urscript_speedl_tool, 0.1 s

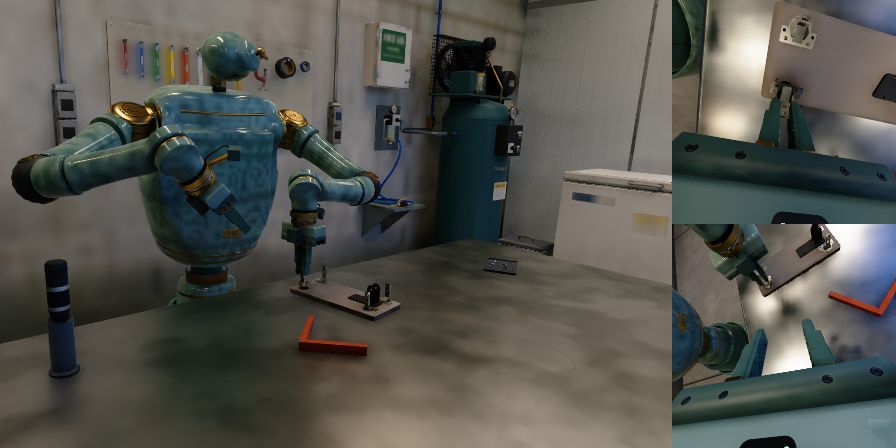R -193 221 1012, 48 72 51, 58 18 -79, 44. L -69 380 1209, 0 100 0, 77 0 -64, 10. Base. Camera 447, 1 21 98, 100 -4 0

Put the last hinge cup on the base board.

speedl(in_tool([0.000, 0.000, 0.000, 0.00, 0.00, 0.00]), a=5) # right
rq_move(153) # right
speedl(in_tool([0.000, 0.000, 0.020, 0.00, 0.00, 0.00]), a=5) # left
rq_move(254) # left
set_base([0.000, 0.000, 0.00])
